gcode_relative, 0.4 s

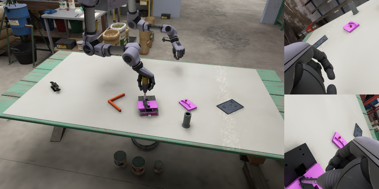R 387 -252 150, 11 -29 -95, 68 72 -14, 32, tips 15 20 124, 22 66 125, 5 68 125, -12 61 122, -31 62 109. L 420 269 120, 13 -12 -98, -76 63 -18, 1, tips 15 -35 108, 22 -58 109, 5 -44 74, -11 -40 66, -27 -37 59. Base. Camera 801 -1189 827, -34 74 -58, 90 43 1

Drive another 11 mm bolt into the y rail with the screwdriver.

T1 G91 G1 X0.1 Y0.4 Z-2.0 A0.0 B0.0 C0.0 S14.7
T1 M100 (thumb) -0.1 4.0 0.1
T1 M100 (index) -0.2 0.9 -0.3
T1 M100 (middle) 0.0 -3.9 0.0
T1 M100 (ring) 0.4 1.0 0.0
T1 M100 (little) -0.3 1.9 0.0
